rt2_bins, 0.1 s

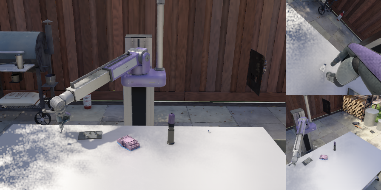R 564 -469 43, 6 1 -100, -100 -7 -6, 4, tips 15 31 122, 16 65 123, 7 36 86, -8 32 78, -18 32 70. Base. Camera 2195 93 877, -94 -2 -35, -3 100 0

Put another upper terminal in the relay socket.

0 129 124 124 128 128 130 243 128 128 128 128 128 128 128 128 128 128 128 128 128 128 128 128 128 128
